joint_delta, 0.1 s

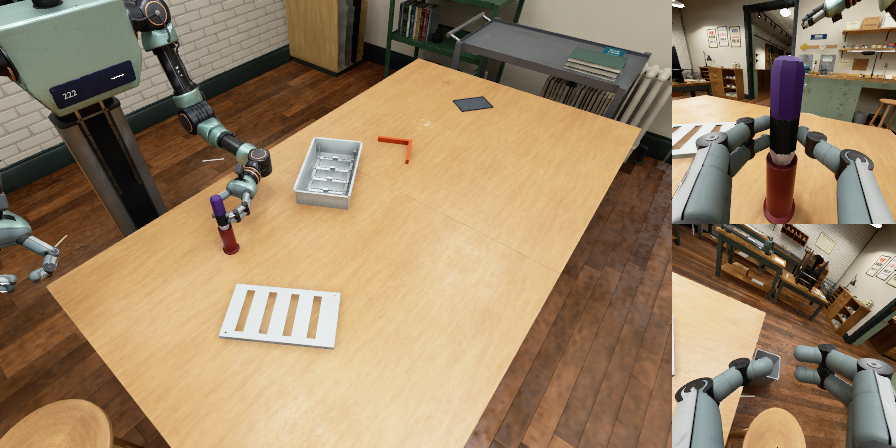R joints 30 29 106 16 -67 74, 701 -400 365, 92 -14 -36, 6 -87 49, 20, tips 0 -19 129, 12 18 131, -12 18 131. L joints 15 0 73 88 -67 -1, 590 20 131, 39 -92 -3, -92 -39 0, 24, tips 0 21 145, 12 -20 146, -12 -21 146. Torso joints 691. Base. Camera 1318 -344 877, -46 52 -72, 76 65 -1

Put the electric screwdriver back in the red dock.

Rt500501500i500500500m500500500 L501502496503499497485t500495498i500505498m500505498
